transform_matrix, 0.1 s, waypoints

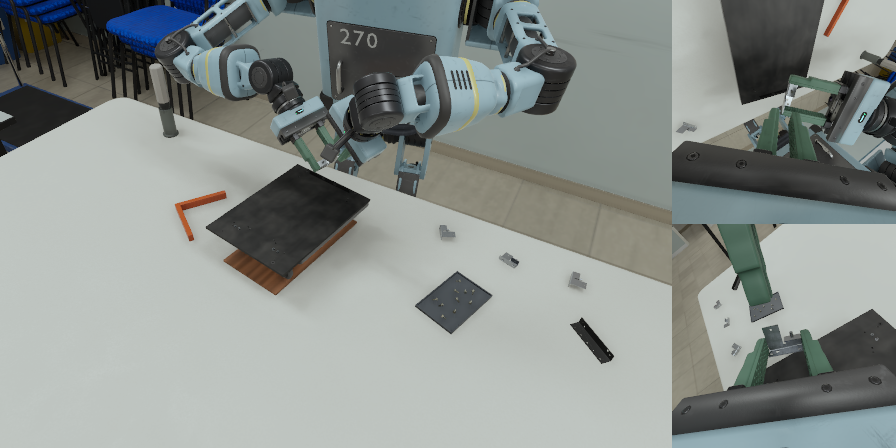R 428 -17 249, 38 72 -59, 81 -56 -16, 41. L 452 24 295, -44 -41 -80, -38 -72 58, 14. Base. Camera 1220 262 826, -71 -22 -67, -32 95 3
right matrix: 0.444 0.813 0.378 0.428 0.416 -0.560 0.717 -0.017 0.794 -0.161 -0.586 0.249; gripper: 0.041
left matrix: 0.814 -0.382 -0.438 0.452 -0.559 -0.719 -0.412 0.024 -0.157 0.580 -0.799 0.295; gripper: 0.014
base: 0.000 0.000 0.000

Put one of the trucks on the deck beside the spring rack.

right matrix: 0.447 0.810 0.379 0.428 0.414 -0.563 0.716 -0.017 0.793 -0.163 -0.587 0.249; gripper: 0.032
left matrix: 0.811 -0.389 -0.437 0.450 -0.564 -0.717 -0.410 0.022 -0.154 0.579 -0.801 0.291
